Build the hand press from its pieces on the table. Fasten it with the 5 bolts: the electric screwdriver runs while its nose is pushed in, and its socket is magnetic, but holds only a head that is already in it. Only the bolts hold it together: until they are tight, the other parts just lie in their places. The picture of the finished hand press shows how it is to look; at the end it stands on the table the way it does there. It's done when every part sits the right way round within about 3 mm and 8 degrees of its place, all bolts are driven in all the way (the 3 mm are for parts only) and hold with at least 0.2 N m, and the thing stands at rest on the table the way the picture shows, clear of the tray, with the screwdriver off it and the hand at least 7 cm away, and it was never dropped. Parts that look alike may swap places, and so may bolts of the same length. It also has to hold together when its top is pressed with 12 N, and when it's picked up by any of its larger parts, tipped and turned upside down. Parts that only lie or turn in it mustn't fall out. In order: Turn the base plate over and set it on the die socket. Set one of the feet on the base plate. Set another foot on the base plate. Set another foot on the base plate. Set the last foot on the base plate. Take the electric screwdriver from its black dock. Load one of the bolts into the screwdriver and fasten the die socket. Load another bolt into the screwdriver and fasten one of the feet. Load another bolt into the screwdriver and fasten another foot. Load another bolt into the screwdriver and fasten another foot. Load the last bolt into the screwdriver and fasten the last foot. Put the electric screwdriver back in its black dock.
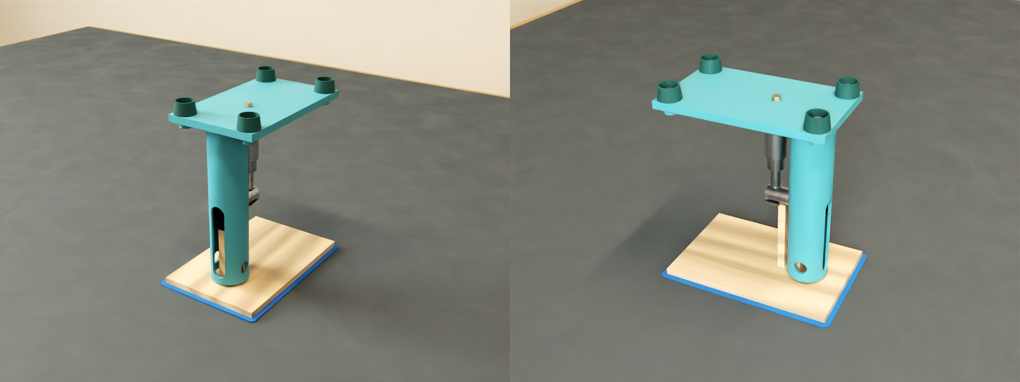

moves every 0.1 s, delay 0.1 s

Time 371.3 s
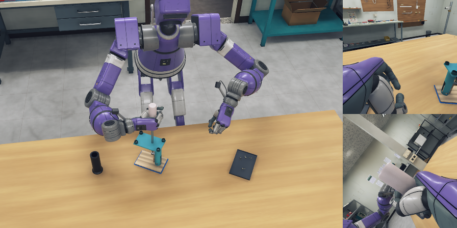C546 R499762516554497584584497446000t535563603i520536569m506536569r491532563e426790553 L552794515447585494501507600003t517466606i518440608m506456574r490460566e616782602

R499496499 L528519487501499490500
R499493499i501510487 L530521486500498489500
R500490499 L531522486500498489500
R500489500 L532523486501498489500
R500487501 L531521485501498489500
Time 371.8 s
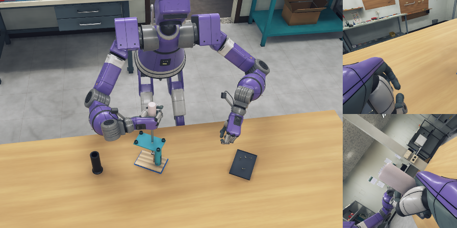C546 R498760515554495584584498446000t535563603i520536569m505536569r491532563e426789552 L567805508463593494499506600003t517466606i518440608m506456574r490460566e616781601

R500485500m501510488 L532521485501498488500
R500488500 L532521485501498488500
R500492500 L532521486501498489500
L532520486501498489500
L531520486501498489500
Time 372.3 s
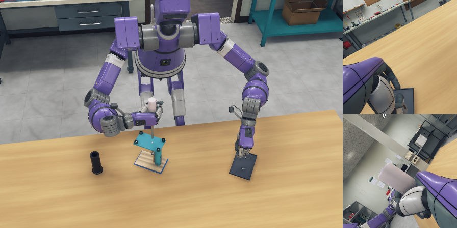C546 R498754515554495584584498446000t535563603i520536569m506536569r491532563e425787551 L586817500483598496497504600003t517466606i518440608m506456574r490460566e615781598

L526522487500498490500
L520523490500499491500
L513520495500499494500
R500499500 L506514498500499496500
L502509500
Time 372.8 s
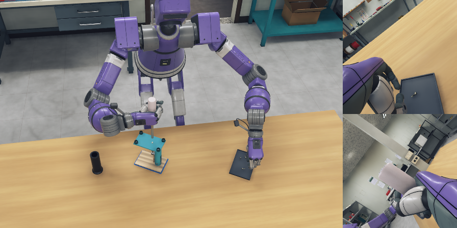C546 R498753515554495584584498446000t535563603i520536569m506536569r491532563e425787551 L599828494499600497495503600003t517466606i518440608m506456574r490460566e612783594

Rm500510488
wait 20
Ri502510488
hold
hold
Rm499509487
Rr500509491
hold
Ri501510487
hold
Rm500510487
hold
hold
hold
hold
Rm501510488
hold
hold
hold
hold
Rr499509490
hold
hold
hold
Rm500509487
Rr499509491
hold
hold
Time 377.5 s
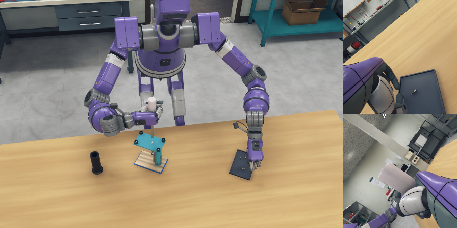C546 R498753515554495584584498446000t535563603i520536570m506536569r491532563e426787551 L599830494501600497495503600003t517466606i518440608m506456574r490460566e611783594

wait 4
L499500500
Rm499510488 L497502500
L495505499
L492508499
L491510499
L492511499
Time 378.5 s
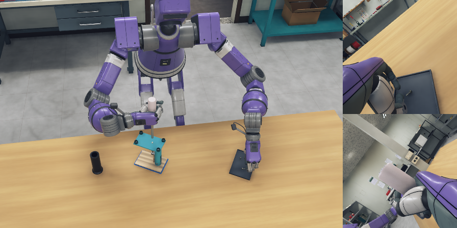C546 R498753515554495584584498446000t535563603i520536570m505536569r491532563e426787551 L597833494501600497495503600003t517466606i518440608m506456574r490460566e610785593

Rm500510488 L495510499
L498508500
L500505500
Rm501510488
hold
